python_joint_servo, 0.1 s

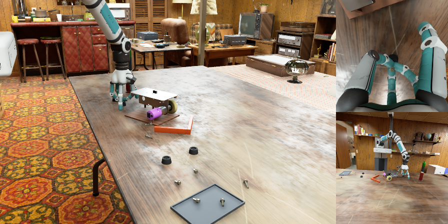R joints -38 68 73 0 40 -102, 555 390 20, -1 0 -100, -76 65 1, 0, tips 0 -6 132, 89 -29 145, 6 7 132, -6 7 132, -89 -29 145. Torso joints 755. Base. Camera 230 -858 437, 38 86 -35, 92 -40 0
arm.servo_j([-0.664, 1.182, 1.268, 0.006, 0.695, -1.774])
arm.gripper.move(0.000)
arm.move_thumb(0.000, -0.006, 0.132)
arm.move_index(0.089, -0.029, 0.145)
arm.move_middle(0.006, 0.007, 0.132)
arm.move_ring(-0.006, 0.007, 0.132)
arm.move_little(-0.089, -0.029, 0.145)
torso.move(0.755)
base.move(0.000, 0.000, 0.000)

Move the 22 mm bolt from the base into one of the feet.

arm.servo_j([-0.662, 1.183, 1.265, 0.007, 0.696, -1.776])
arm.gripper.move(0.001)
arm.move_thumb(0.000, 0.008, 0.119)
arm.move_index(0.090, -0.029, 0.145)
arm.move_middle(-0.003, -0.004, 0.122)
arm.move_ring(0.005, -0.004, 0.119)
